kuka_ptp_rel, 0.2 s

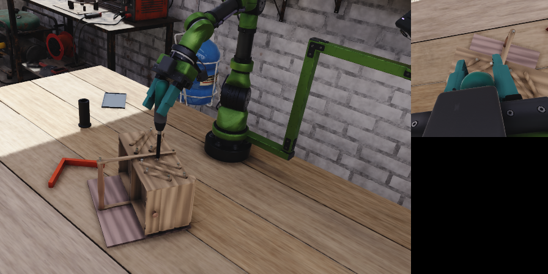R joints -16 -6 -7 108 -22 48 2, 433 50 319, 61 1 -79, 1 -100 0, 37. Camera 1016 626 708, -71 -51 -49, -63 77 12

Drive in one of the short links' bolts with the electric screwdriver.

PTP_REL {A1 0.02, A2 0.01, A3 0.00, A4 0.26, A5 0.05, A6 -0.31, A7 0.13}
GRIP(27.2)
